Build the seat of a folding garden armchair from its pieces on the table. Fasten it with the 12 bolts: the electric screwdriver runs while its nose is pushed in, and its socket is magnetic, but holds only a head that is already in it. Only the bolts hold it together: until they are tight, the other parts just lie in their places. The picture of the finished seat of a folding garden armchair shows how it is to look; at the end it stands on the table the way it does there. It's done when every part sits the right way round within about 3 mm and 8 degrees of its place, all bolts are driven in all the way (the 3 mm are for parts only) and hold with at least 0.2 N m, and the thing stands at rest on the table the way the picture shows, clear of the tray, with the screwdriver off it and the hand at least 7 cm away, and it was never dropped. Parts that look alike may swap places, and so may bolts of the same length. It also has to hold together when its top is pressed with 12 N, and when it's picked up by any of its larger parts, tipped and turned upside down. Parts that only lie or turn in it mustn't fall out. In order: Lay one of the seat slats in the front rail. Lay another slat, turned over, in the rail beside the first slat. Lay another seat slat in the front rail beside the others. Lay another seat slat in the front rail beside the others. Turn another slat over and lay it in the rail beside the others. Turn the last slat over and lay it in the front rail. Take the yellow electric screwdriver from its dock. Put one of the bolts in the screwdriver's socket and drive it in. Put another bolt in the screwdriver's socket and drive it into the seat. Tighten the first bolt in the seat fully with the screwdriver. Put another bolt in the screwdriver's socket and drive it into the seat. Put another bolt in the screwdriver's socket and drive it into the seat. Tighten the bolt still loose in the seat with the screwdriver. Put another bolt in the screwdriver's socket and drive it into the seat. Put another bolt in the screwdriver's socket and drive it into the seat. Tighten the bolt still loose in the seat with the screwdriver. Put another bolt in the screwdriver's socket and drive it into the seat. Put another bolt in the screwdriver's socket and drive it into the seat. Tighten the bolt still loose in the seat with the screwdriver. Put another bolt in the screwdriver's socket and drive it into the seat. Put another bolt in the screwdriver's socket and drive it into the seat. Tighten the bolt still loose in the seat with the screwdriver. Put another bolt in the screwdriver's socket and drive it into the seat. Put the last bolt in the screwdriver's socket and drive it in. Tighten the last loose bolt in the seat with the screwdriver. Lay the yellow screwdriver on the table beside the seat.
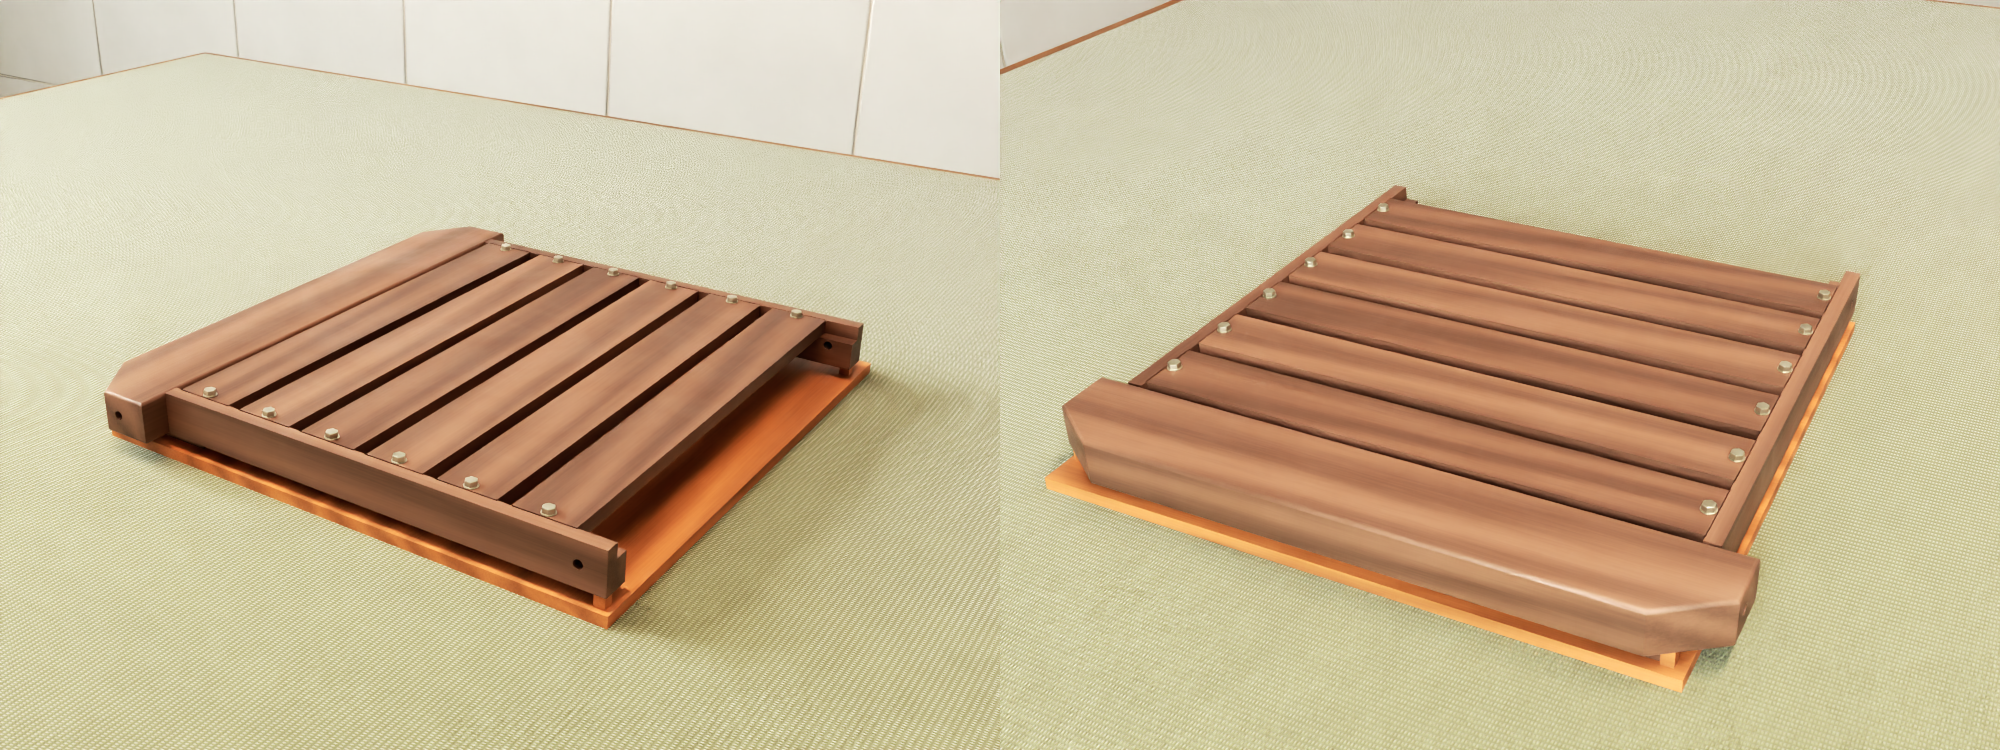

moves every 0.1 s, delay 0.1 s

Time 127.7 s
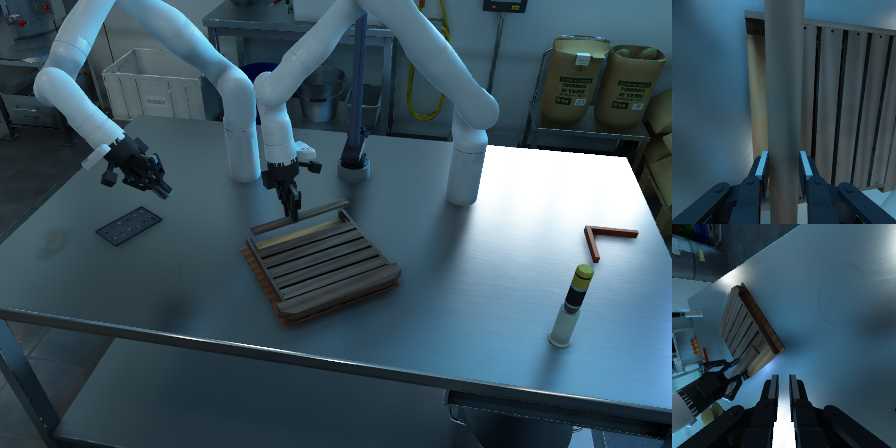C538 R397684515561579489423562517012e370574584 L472710523512598483545479413030e520583558

R480507513493487511500 L499516501500500500500
R479509514493487511500 L500510500
R479510514494487511500 L500504500
R481509514495486511500
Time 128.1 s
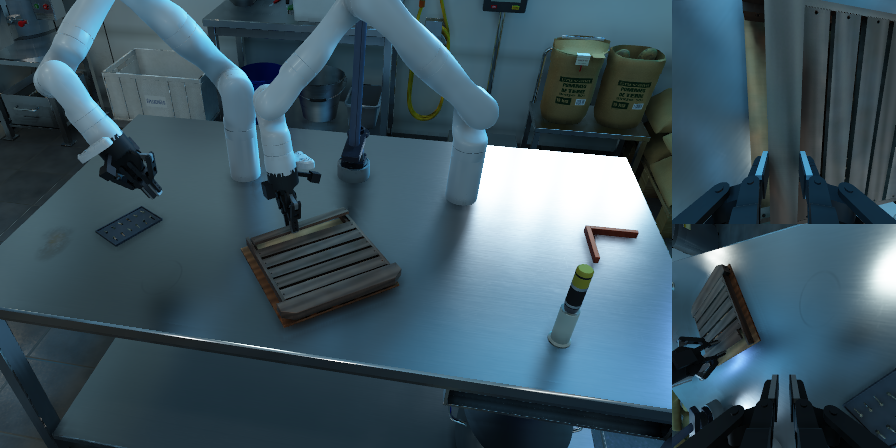C538 R388688521550586492413549495012e372572587 L471714523512598483545479413030e517585559

R481508513495486511500
R481508513495486511500
R481508513495486511500
R481508515496485511500
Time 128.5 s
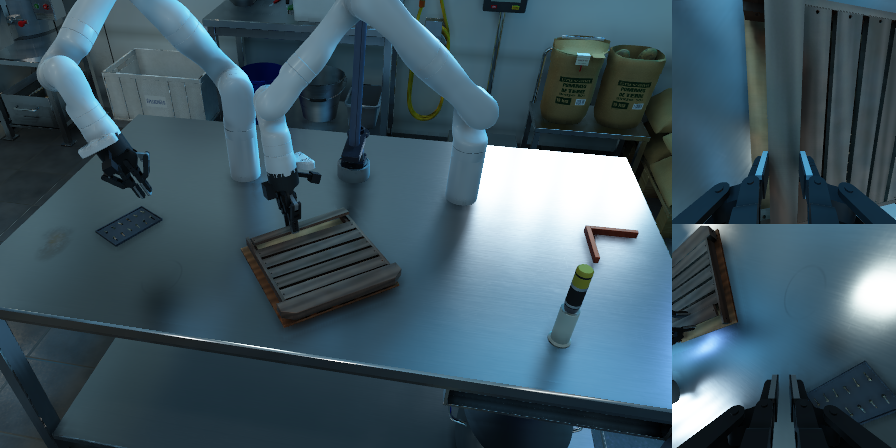C538 R380691526537593494410534473012e374570590 L471714523512598483544479413030e517585559

R479508515497485511500e503497508
R478508514498485511500
R478509515498485510500
R477508515498485510500
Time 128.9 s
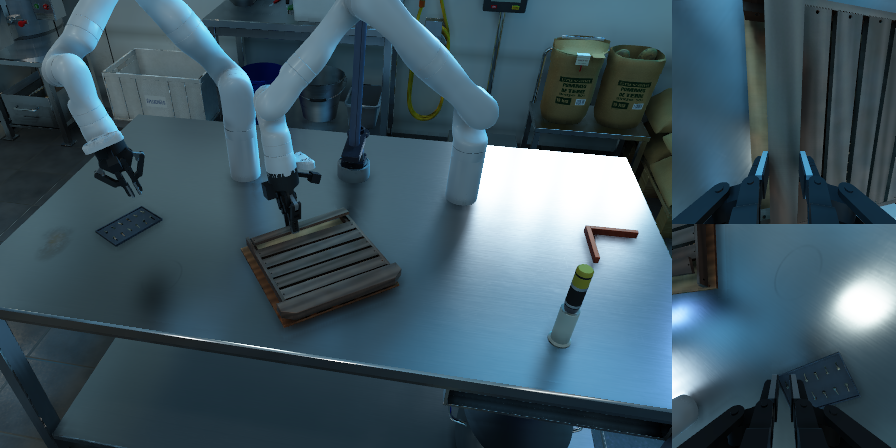C538 R371695533524597497414519452012e375569594 L471714523512598483545479413030e517585559

R477510516499485510500
R477511516499485510500
R476513516500485510500
R477514516500485510500
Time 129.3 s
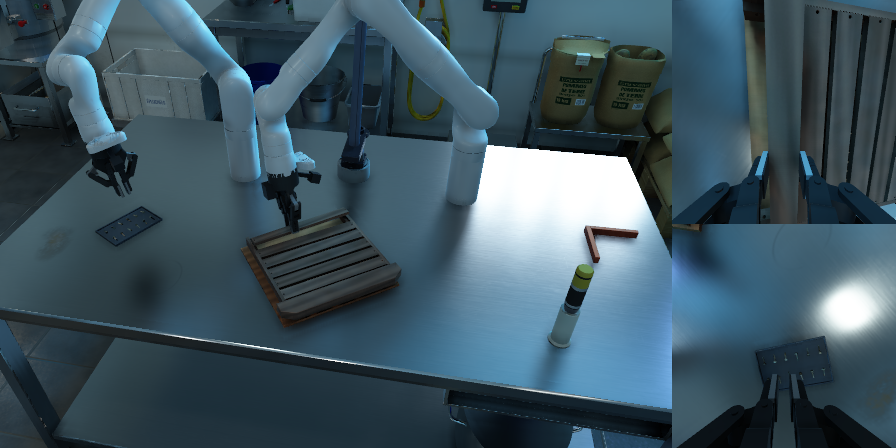C538 R361700539511599499426507434012e375568596 L471714523512598483545479413030e517585559

R480517513500486509500
R485519511501488508500
R490519507501492505500
R495518503
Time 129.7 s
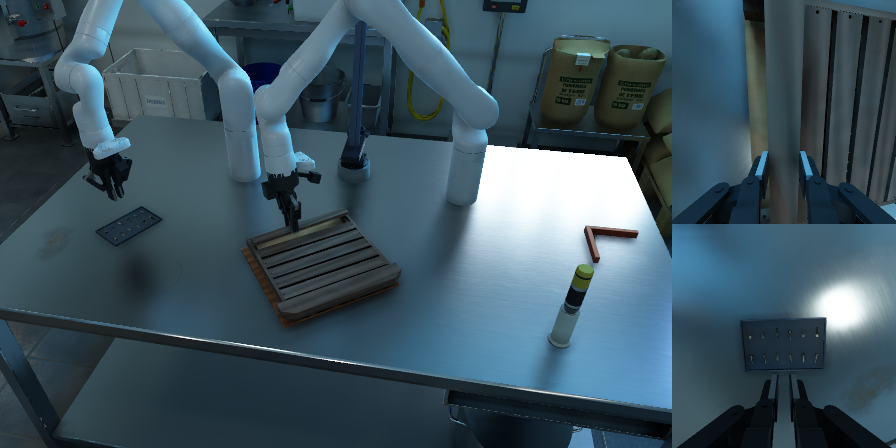C538 R354707544500600501438501422012e373570594 L471714523512598483545479413030e517585559

R499514500500499501500
R500508499
R499504500
hold
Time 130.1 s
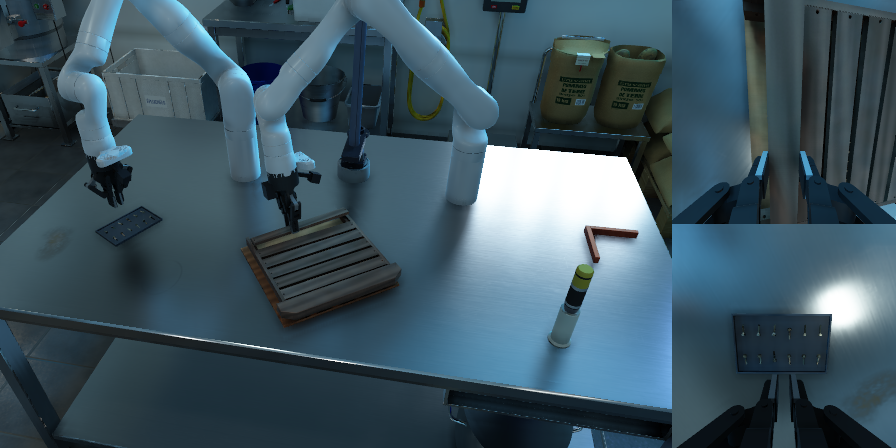C538 R353712544500600501439500421012e371572592 L471714523512598483545479413030e517585559

hold
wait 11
L500502501
L501504502
L501505502
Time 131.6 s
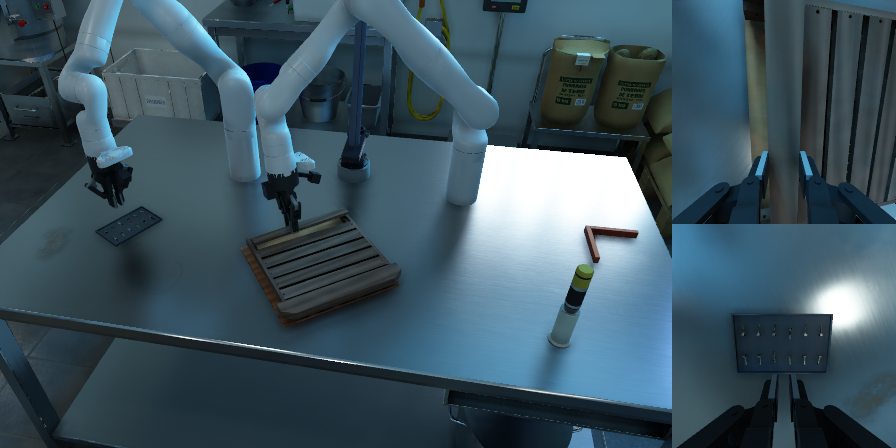C538 R353712544499600501438500421012e371571592 L471715523512598483545479413030e517586559

L500504501
L500503500
L500503500
hold
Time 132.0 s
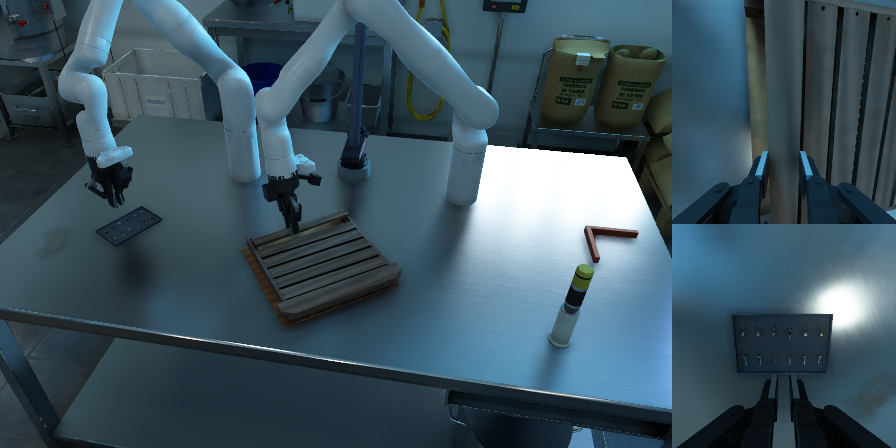C538 R353712544499600501438500421012e371571592 L472717524512598483544479413030e516586559

L499501500
L498500499
L498500499
L499500499
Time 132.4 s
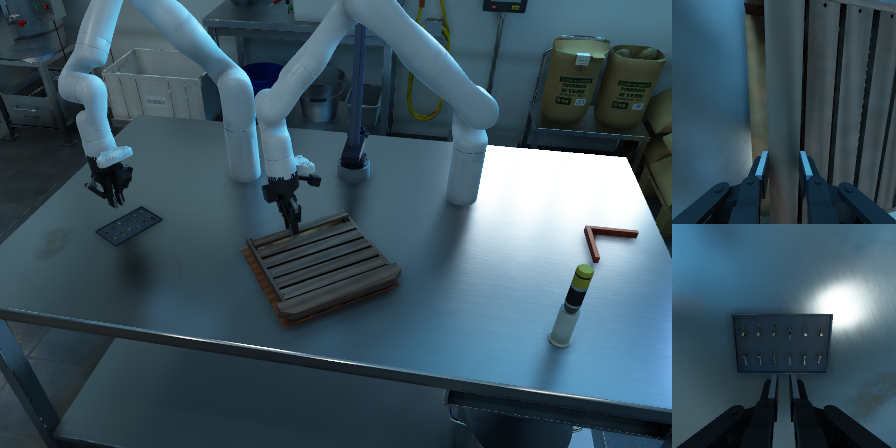C538 R353712544499600501438500421012e371571592 L471717524512598483544479413030e516587559

L500501500499500501500
hold
L499501501
L499501501500500501500
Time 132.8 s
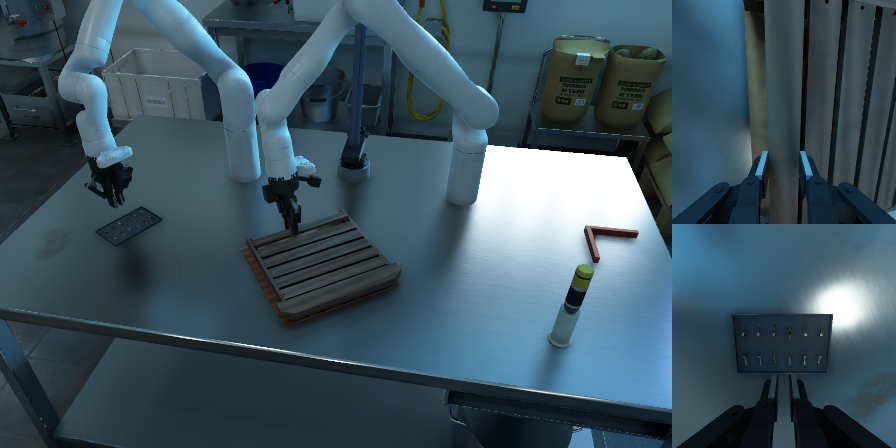C538 R353712544499600501438500421012e371572592 L471717524511598482545479413030e516586559

L499502500
L500501500500501501500
L500501500
L500501500
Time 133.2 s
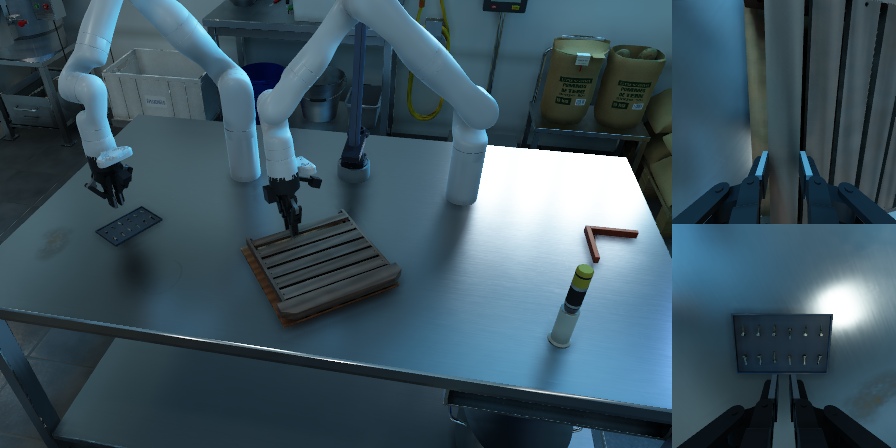C538 R353712544499600501438500421012e371572592 L471718524509598482545480413030e517586559

hold
L500501500
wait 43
L500501500500500500514
L500501500500500500508
hold
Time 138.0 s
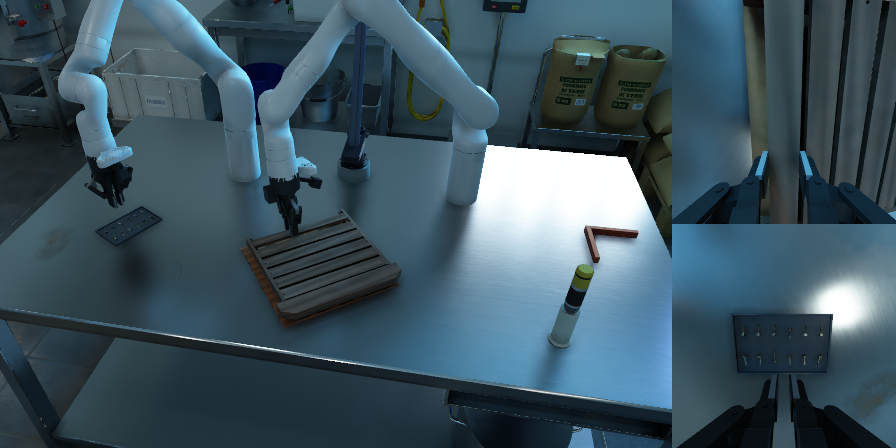C538 R353712544499600501438500421012e371571592 L471718524509598482544480413036e517586559

hold
L500499500
hold
hold
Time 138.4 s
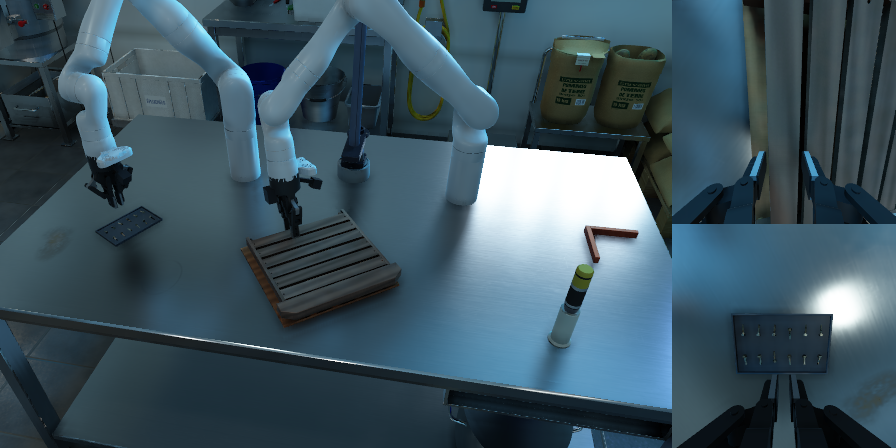C538 R353712544499600501438500421012e371571592 L471718524509598482544480413038e517586559

L500498501
L500496501
L499494502
L499493502
L498489502
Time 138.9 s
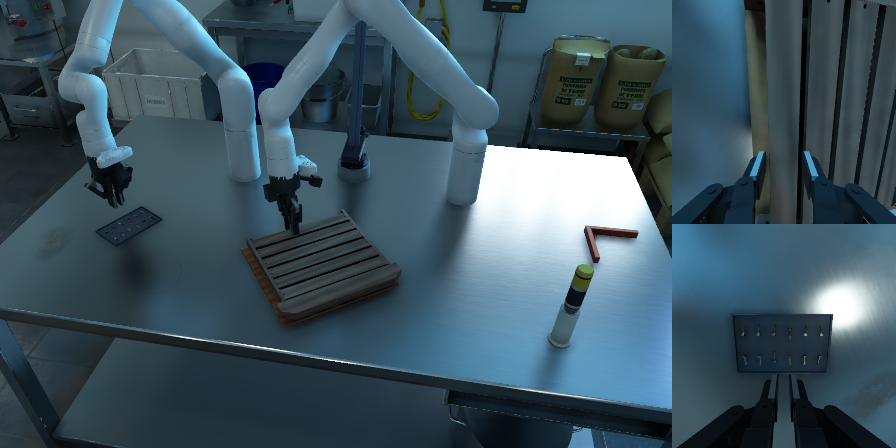C538 R353712544499600501438500421012e371572592 L471717524509598482545480413038e518585560

L498485501
L500477501499498501500
L503469501499495502500
L508462498498491504500
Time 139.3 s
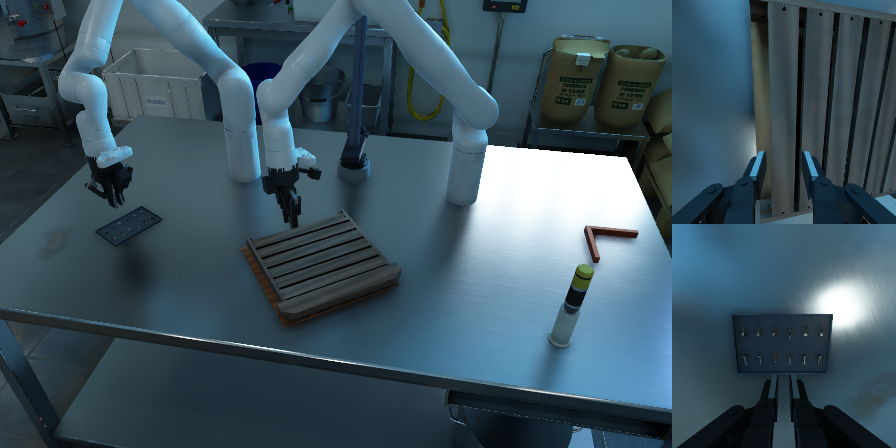C538 R353712544499600501438500421012e371572592 L471709525509598481546479414038e522580562

L515458493498486506500
L522460490498484508500
L527464489498483508500
L528473486498483508500
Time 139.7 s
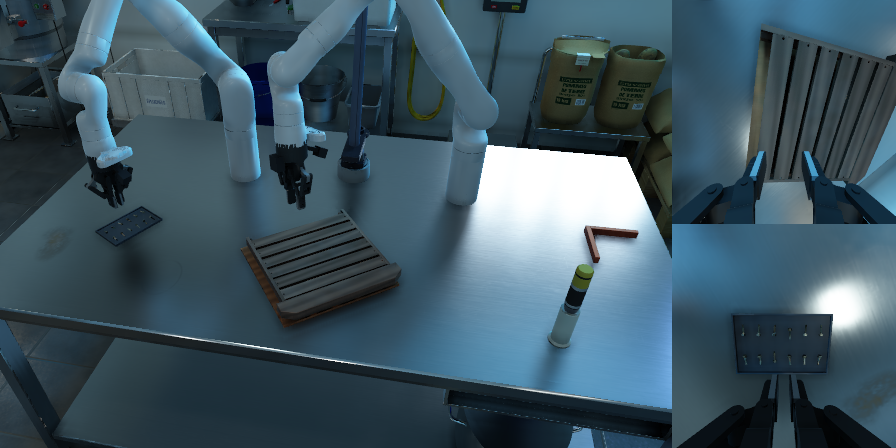C538 R353712544500600501438500421012e371572592 L478692522503598480564483426038e537568565

L526479483498483509524
L523485479499483508500
L518488478499484508500
L514490474499484509500
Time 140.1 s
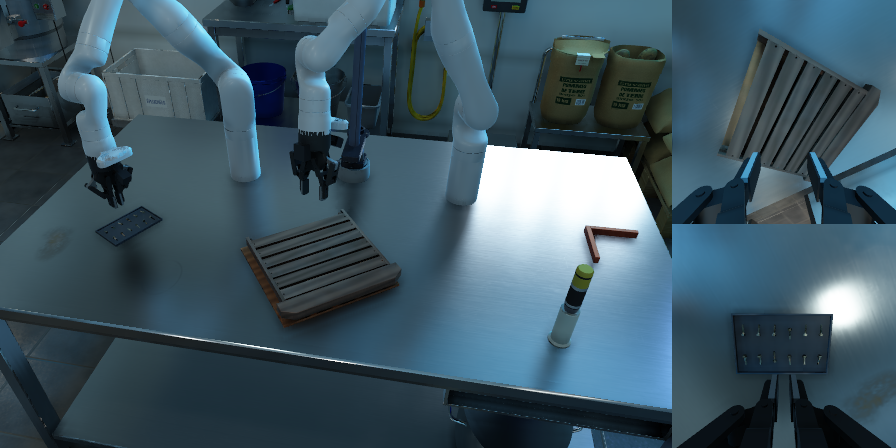C538 R353712544500600501438500421012e371572592 L488684514496597477583491444062e549562566

L512493471500484509500
L511494466500483509500
L510496464500483509500
L513496463501484509500
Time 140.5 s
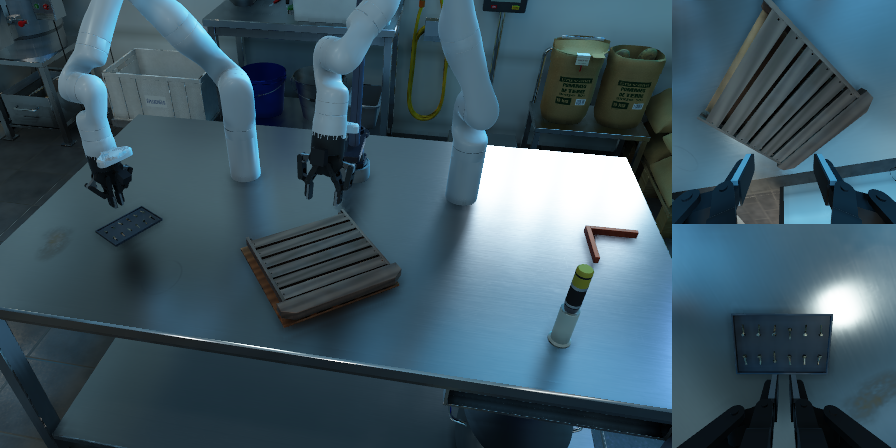C538 R353712544499600501438500421012e371572592 L493681502489596475594502466062e553561563

L518497465501484510500
L524498466501484510500
L528500467501484510500
L533499467501484510500
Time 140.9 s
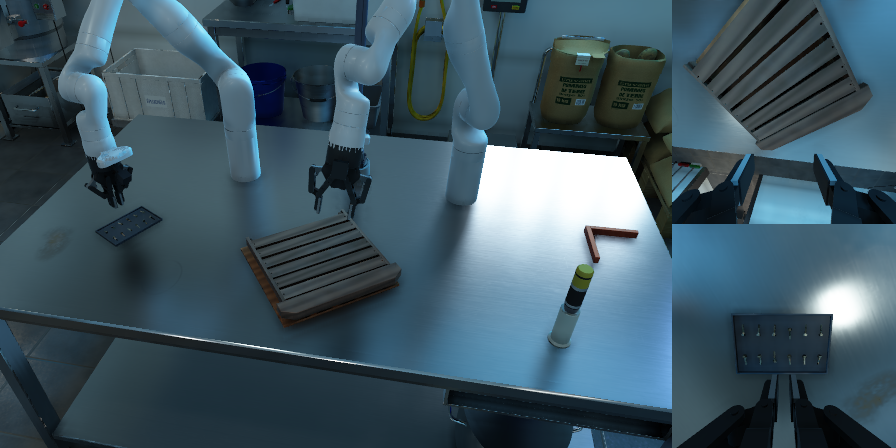C538 R353712544499600501438500421012e371571592 L502680487482595473598516490062e559560557

L539498469502485510500
L542497470502485510500
L543497472503485510500e521497490
L543499476503485510500
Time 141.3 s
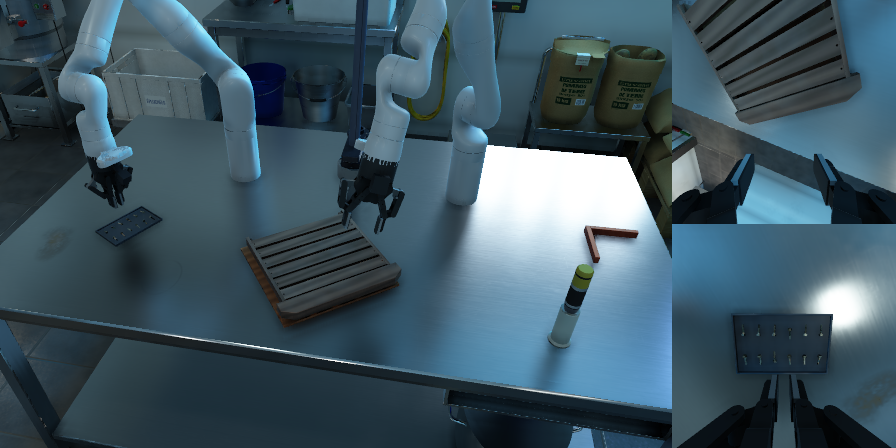C538 R353712544499600501438500421012e371572592 L518679474475592471595530512062e568558553

L544498477503485510500
L545498481503486510500
L547495482503486510500
L550496484504486510500
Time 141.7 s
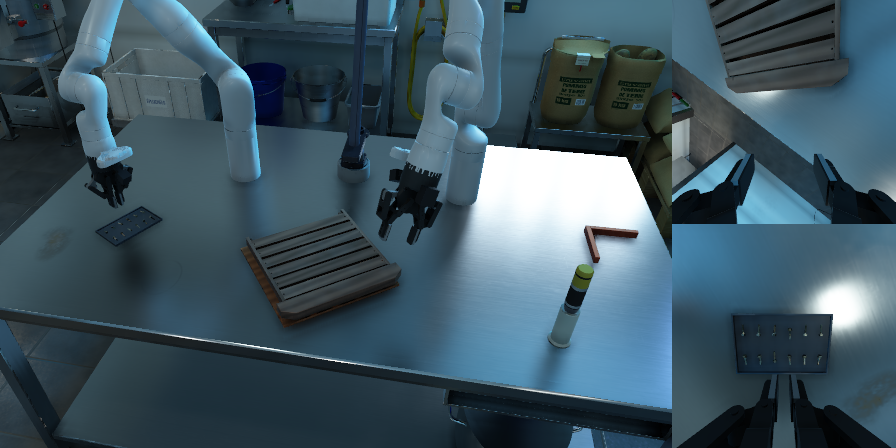C538 R353712544499600501438500421012e371572592 L537678465468589469584542534062e577557549

L550499486504487510500
L551502488504487510500
L551505490505486510500
L552504491505486510500
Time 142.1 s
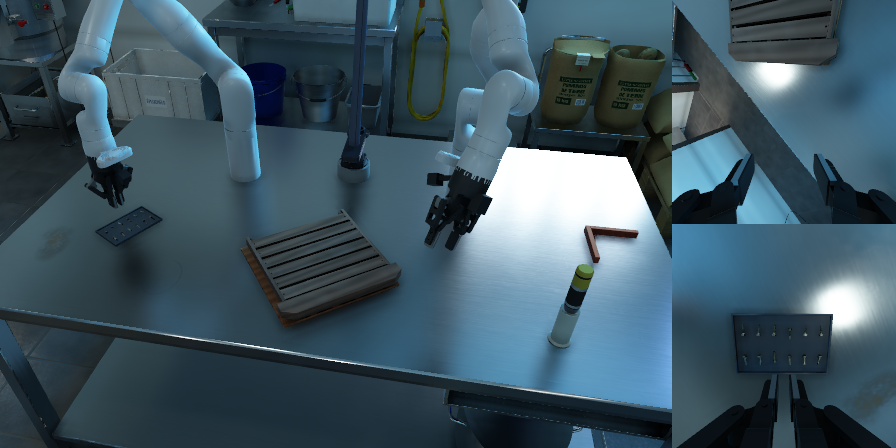C538 R353712544500600501438500421012e371572592 L558678459462586467569551552062e585558544

L551502493505486511500
L549498496506486511500
L547499500506486511500
L545499502506486511500
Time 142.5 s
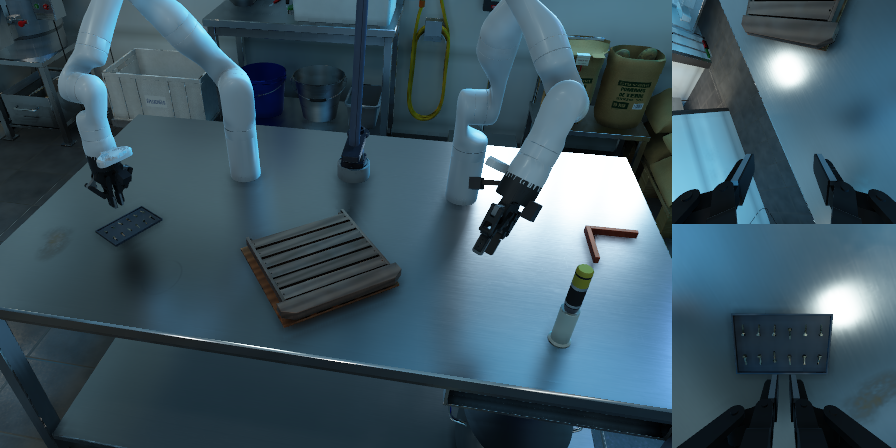C538 R353712544500600501438500421012e371572592 L579678457456583465548555569062e593560538

L543502504507487511500
L539503506507487512500e517509482
L536503509507487512500
L530502511507487512500
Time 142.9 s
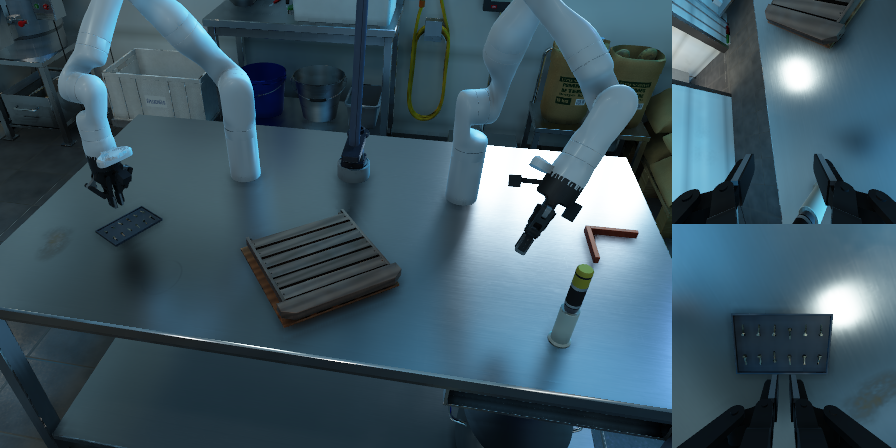C538 R353712544499600501438500421012e371572592 L597679459450578463524554581062e601563532

L526501513508487511500
L523500512508488512500
L522500511508488512500
L522501508508488512500
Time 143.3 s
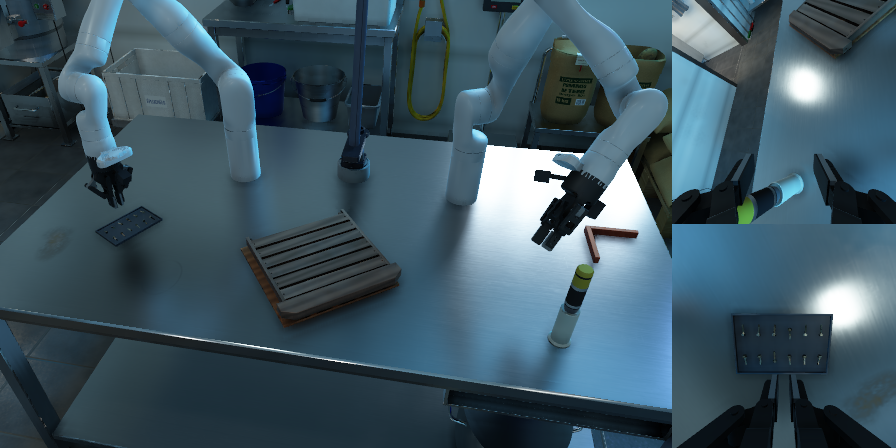C538 R353712544499600501438500421012e371572592 L608679464444573461499546589062e609566528

L523502504508488512500
L526503500509488512500
L527504496509489512500
L530506492509489512500
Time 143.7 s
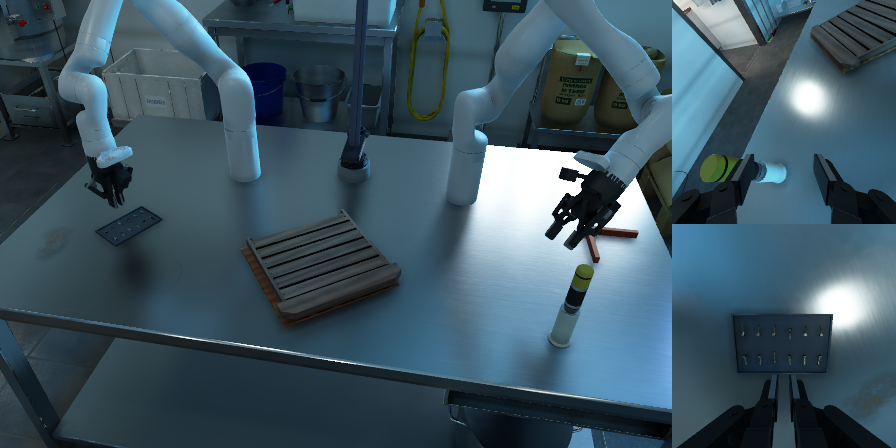C538 R353712544499600501438500421012e371572592 L619679465439568460476532591062e618572522

L533508490509489512500
L535513486509489512500
L536518482509490513500
L526524481509491512500
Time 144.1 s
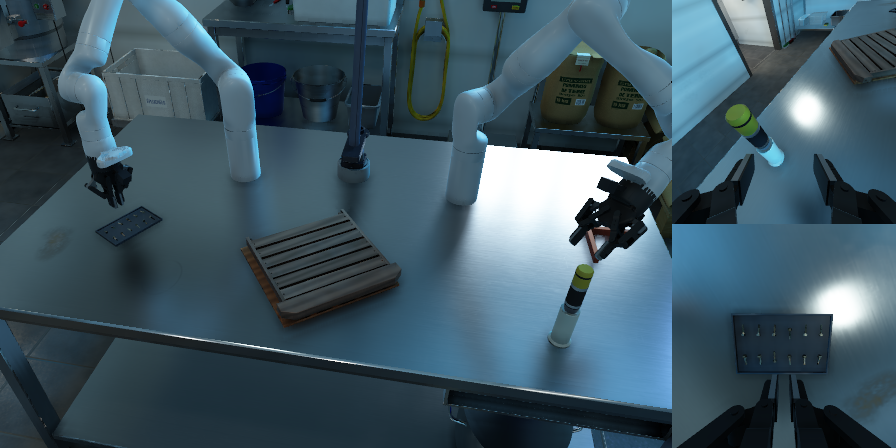C538 R353712544499600501438500421012e371572592 L633683460434563458457514589062e632584513

L514527483508492510500
L500524486504495506500
L494520490
L492511493500499500500
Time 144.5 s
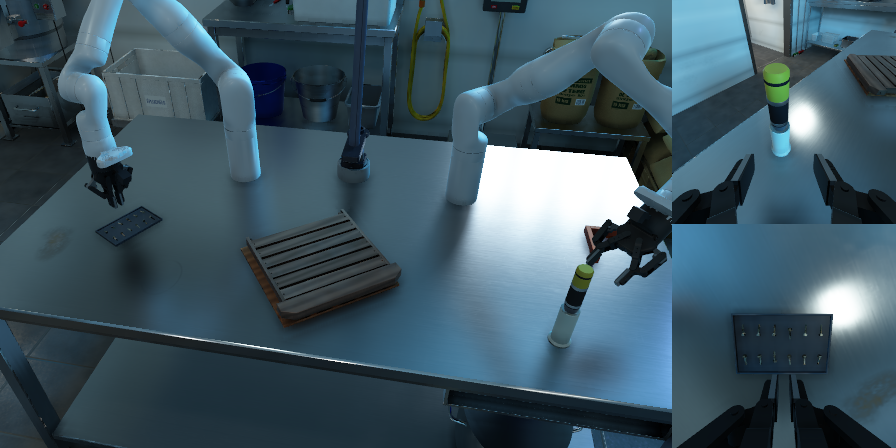C538 R353712544499600501438500421012e371572592 L638694454430558458448500586062e638595507

L494507495
L498503497
hold
hold
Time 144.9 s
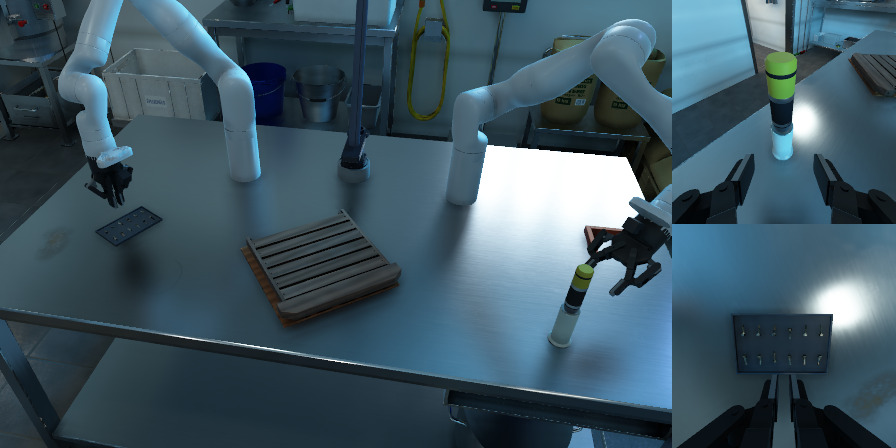C538 R353712544499600501438500421012e371571592 L636696452431558458448500585062e638595506

hold
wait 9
L498500499
L496500498500500500486
L492500495
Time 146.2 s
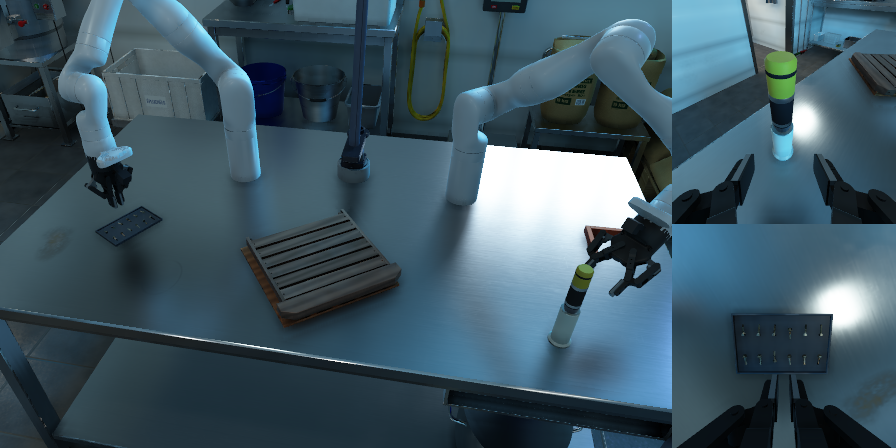C538 R353712544499600501438500421012e371571592 L636696452431559458448500585062e637595506

L489500493
L486500490
L485500489
L483500489
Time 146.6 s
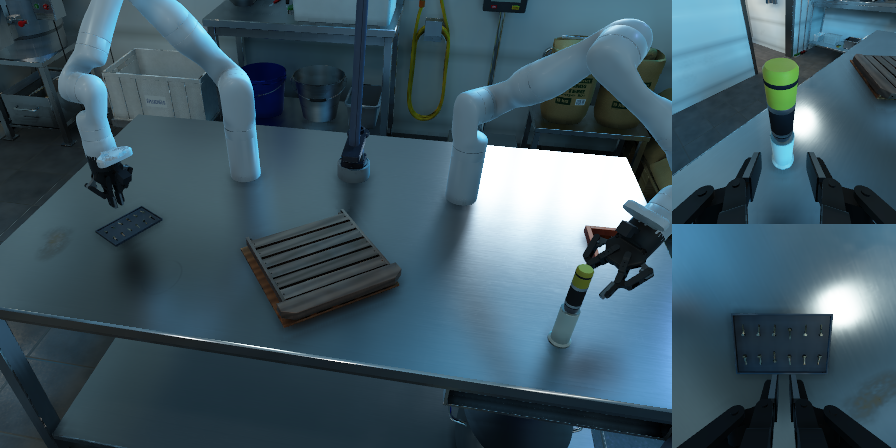C538 R353712544499600501438500421012e371571592 L631696449431558458448500585048e634594504

L482499490e486498494
L484499490
L487501491
L490501493
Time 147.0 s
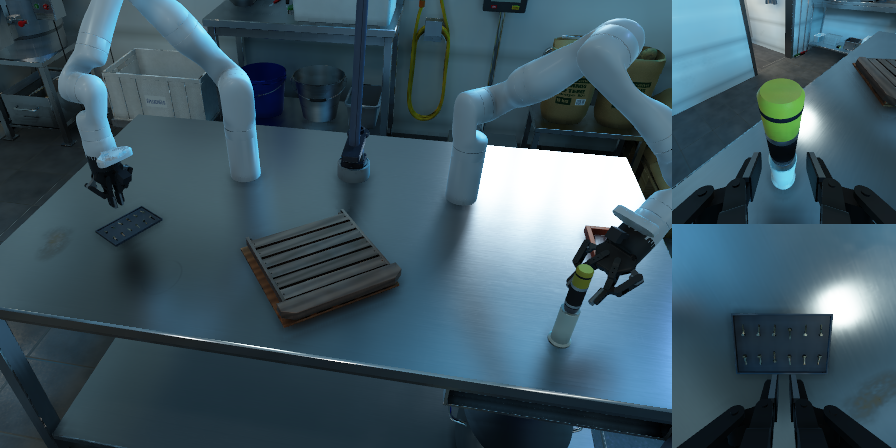C538 R353712544499600501438500421012e371571592 L624696444431559458448500585048e629594502

L492501495
L496501497
L497500498
hold
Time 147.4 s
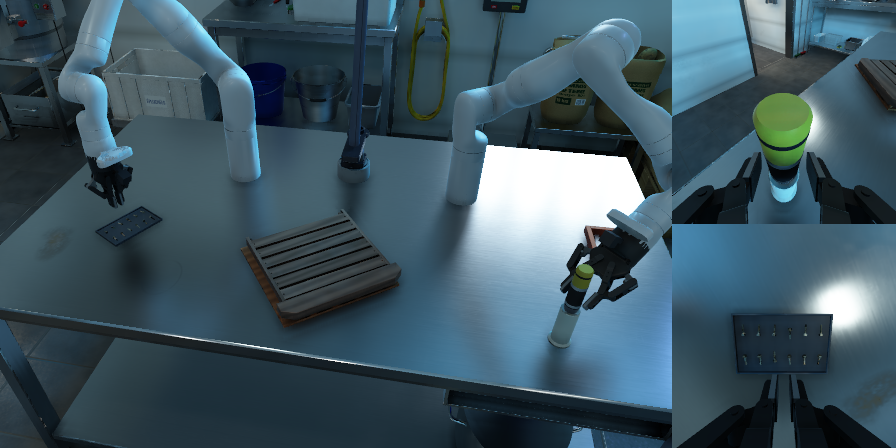C538 R353712544499600501438500421012e371571592 L621697442431558458448500585048e627594502

hold
L501500500500500500488
hold
hold
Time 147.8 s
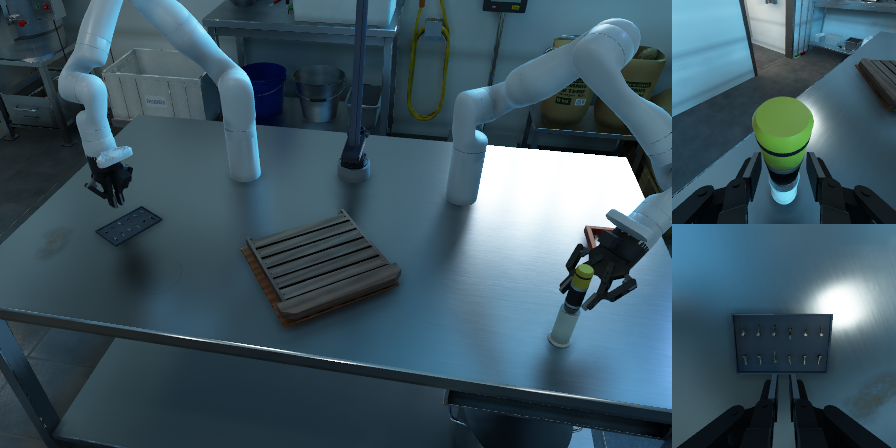C538 R353712544499600501438500421012e371571592 L621697442431558458448500585043e627594502

hold
hold
hold
L500500500500500500464
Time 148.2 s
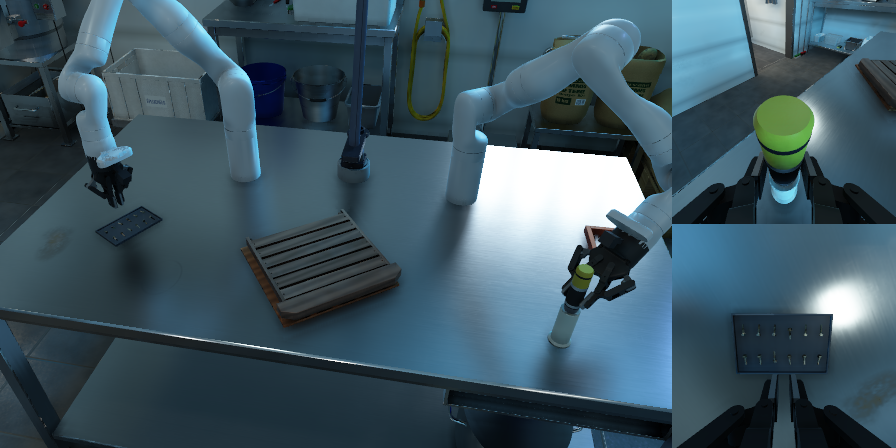C538 R353712544499600501438500421012e371571592 L621697442431558458448500585036e627594502

hold
hold
hold
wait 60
R499499500500500500503
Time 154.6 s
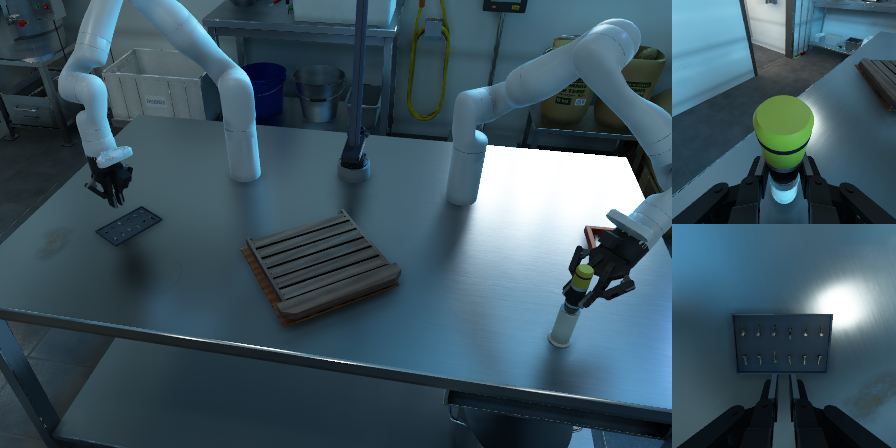C538 R353712544499600501438500421012e371571592 L621697442431558458448500585031e627594502

R495495499500500500503 L499498500
R492496499500500500494 L499495500
R491509498 L499491500
R493522499 L499486500
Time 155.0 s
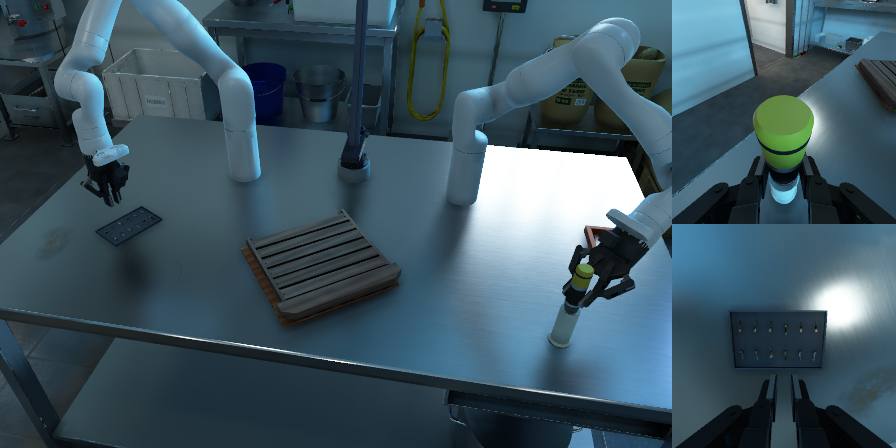C538 R350712544499600501439500421006e369572592 L621695442431559458448500585031e627593502

R497522500 L500481501
R498515500 L500475501
R500510500 L499470500
R500506501 L498466499
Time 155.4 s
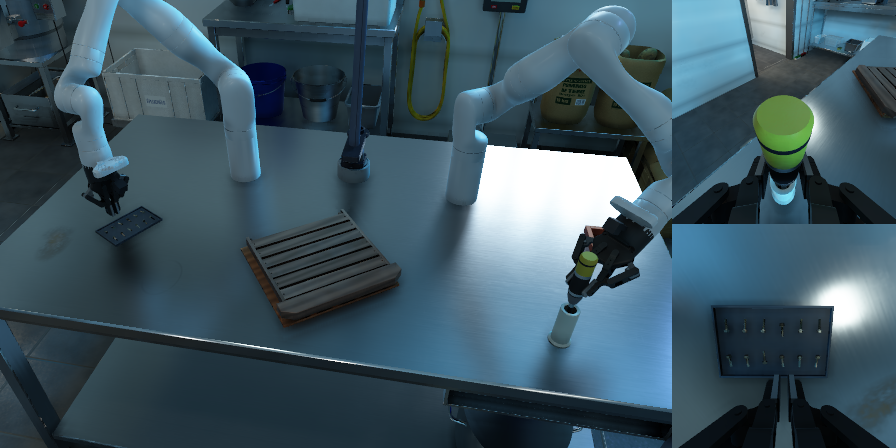C538 R349720544500600501438500421008e365577589 L621686443431559458448500585031e624587506

L499461498
L501461498
R499500500 L500469499
L497478501
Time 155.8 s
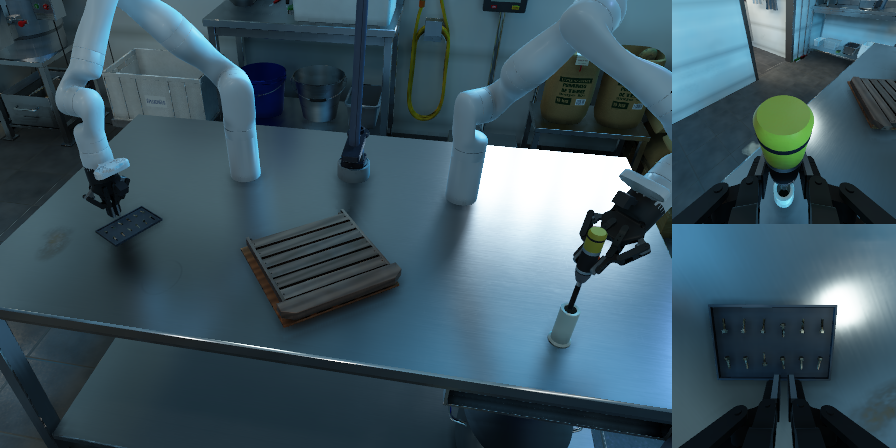C538 R349720544500600501439500421008e365577589 L620671442431559458448500585031e621580512

L487479503500501501500
L476477506499502501500
L463482510500504500500
L456488514500504500500e472482515
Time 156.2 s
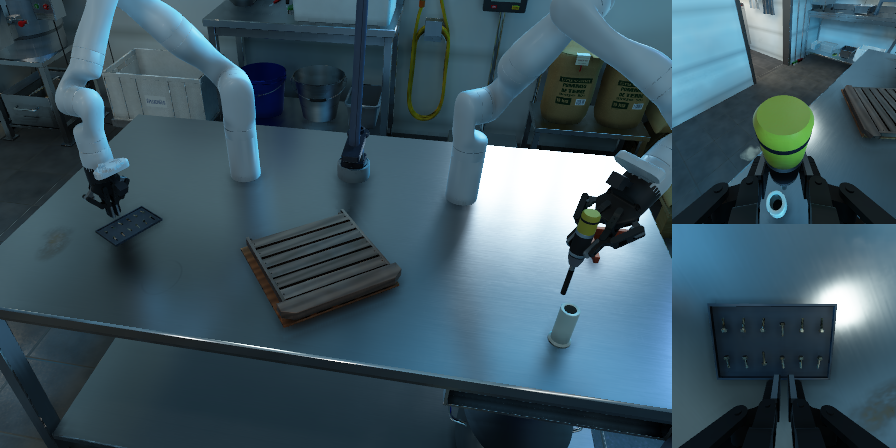C538 R349720544500600501439500421008e365577589 L611663445429558460450500587031e615574518

L450491515500504500500
L450493515500504500500
L450494513500505500500
L450494512500506500500
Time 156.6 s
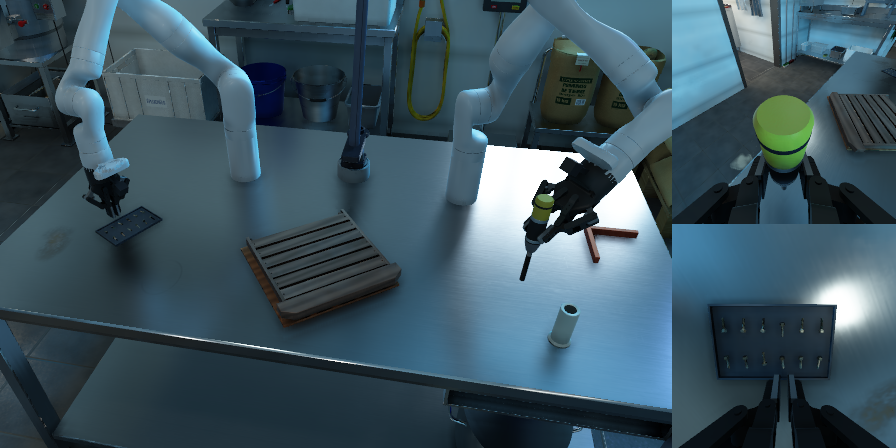C538 R349720544499600501439500421008e365577589 L590660450427558464456500590031e603567525

L450493511500506500500
L448494512500505500500
L450496512500505500500
L451496512500505500500
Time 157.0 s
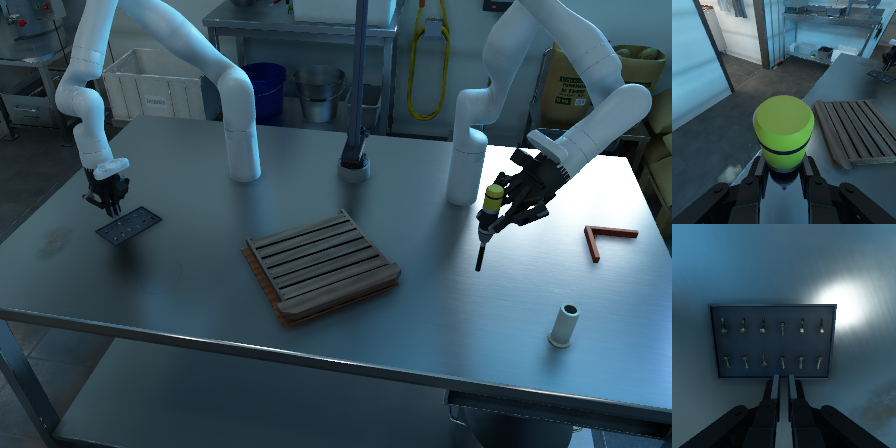C538 R349720544499600501439500421008e365577589 L568658455424558470463500593031e596563532

L451496512500506500500
L449496513500506500500
L450498513500506500500
L452499513500506500500
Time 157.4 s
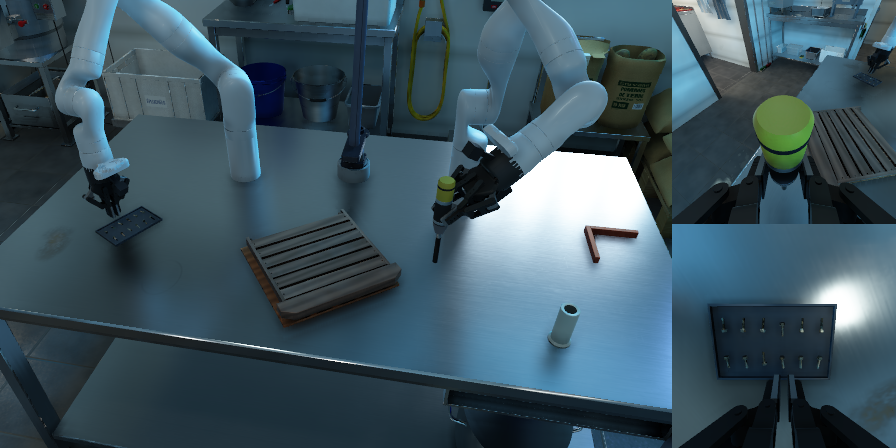C538 R349720544499600501439500421008e365577589 L547657460422558477471500596031e589561537

L452499513500505500500
L451496512500505500500
L451497512500506500500
L452497511499506500500
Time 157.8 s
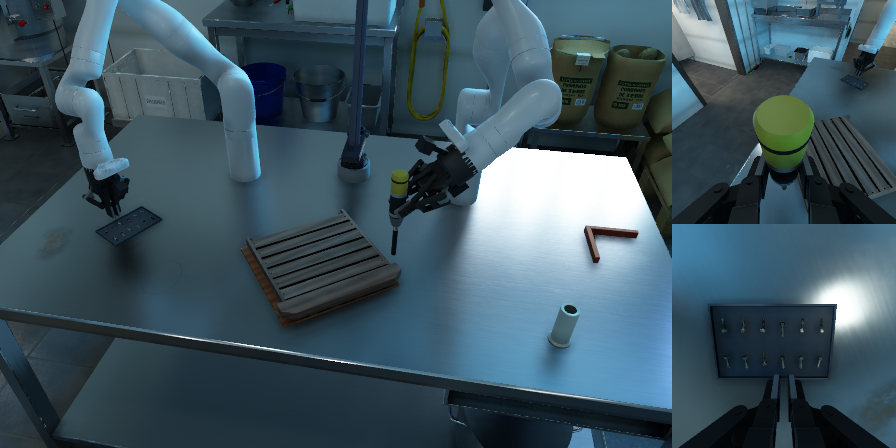C538 R349720544499600501439500421008e365577589 L526656465421558483479499598031e584560539

L451496513499506500500
L450495513500505500500
L450495513500505500500
L450497513500505500500
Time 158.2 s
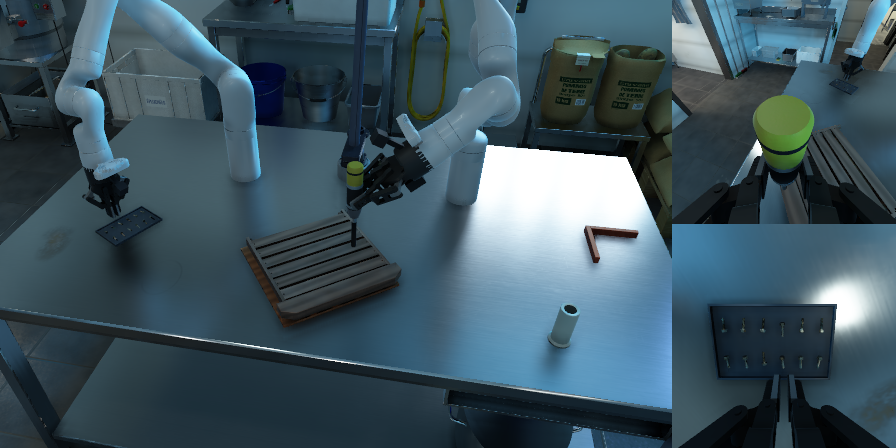C538 R349720544499600501439500421008e365577589 L505655471420559490487500599031e579560540

L449497514500505500500e481503499
L448497514500506500500
L449496514499505500500
L451498514499505501500
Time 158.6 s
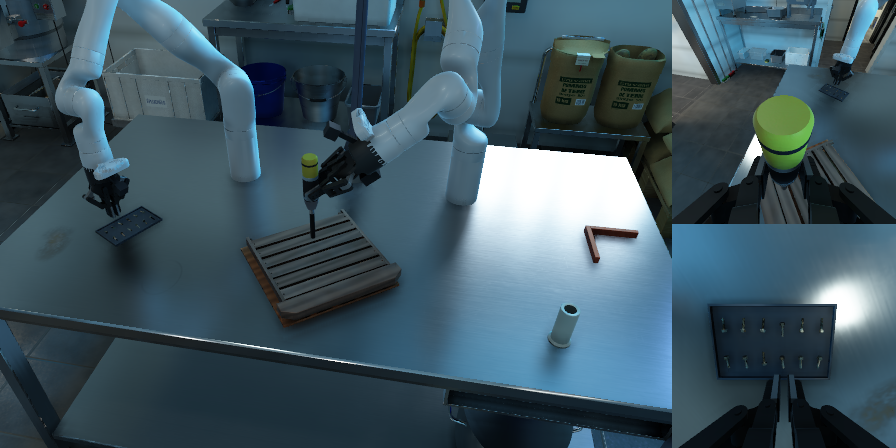C538 R349720544499600501439500421008e365577589 L483654476419559497495500600031e571562539

L452498514500505501500
L452499512500505500500
L451497512500505500500
L450497512499504501500
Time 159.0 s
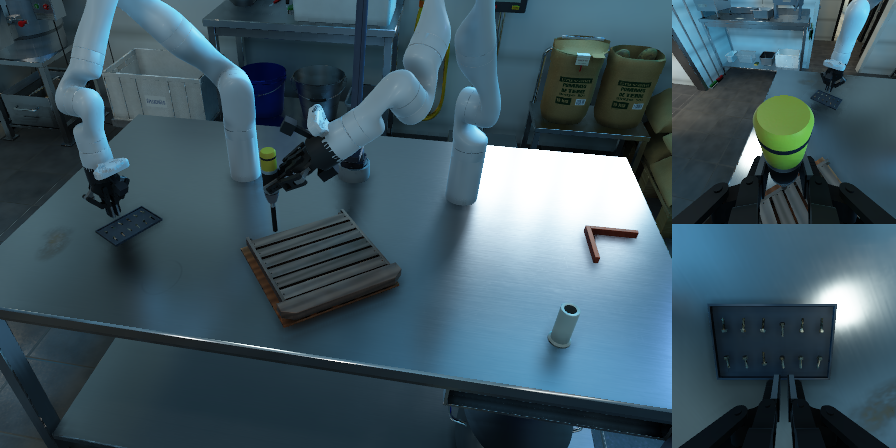C538 R349720544499600501439500421008e365577589 L462654482419559503503499600031e562565536

L449498512499504501500
L451500512500504500500
L457502511500503500500
L467505509500502501500
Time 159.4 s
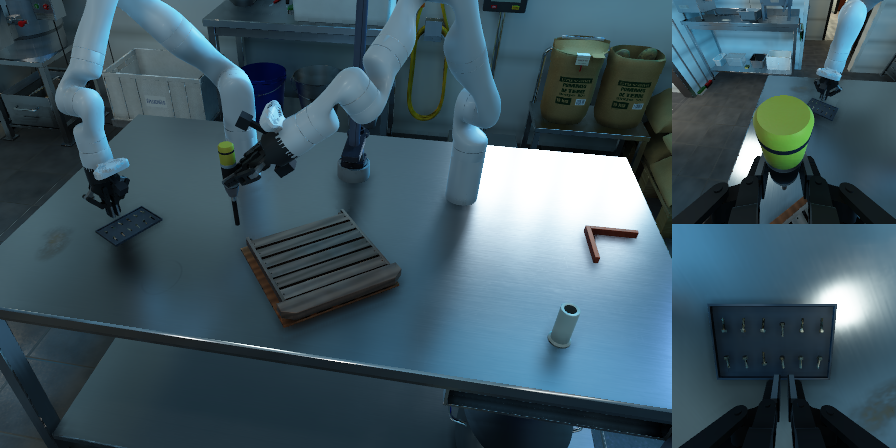C538 R349720544499600501439500421008e365577589 L442654487420559507509500600031e551571534

L480510506
L490512503e490506498
L497509500
L500505499
